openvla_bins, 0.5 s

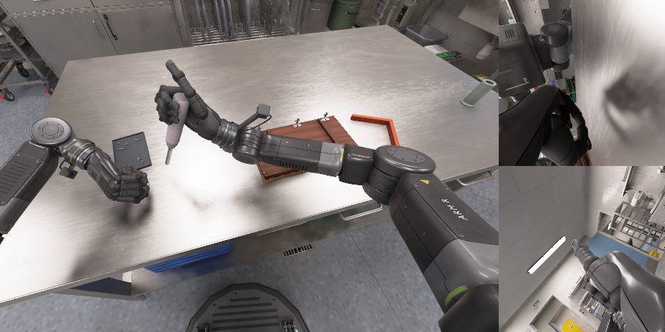R -177 -109 364, -70 18 -69, -46 -85 25, 0, tips 67 95 80, 22 40 75, 5 38 73, -11 33 68, -28 42 73. L -253 53 526, 77 13 62, -32 -77 55, 0, tips 18 -39 106, 19 -52 108, 6 -44 67, -10 -42 60, -21 -40 54. Base. Camera 490, 1 -58 -81

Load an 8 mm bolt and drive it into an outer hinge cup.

131 144 116 145 106 107 0 128 128 128 128 128 128 128 128 128 128 128 128 128 128 128 128 128 128 128 128 128 0 128 128 128 128 128 128 128 128 128 128 128 128 128 128 128 128 128 128
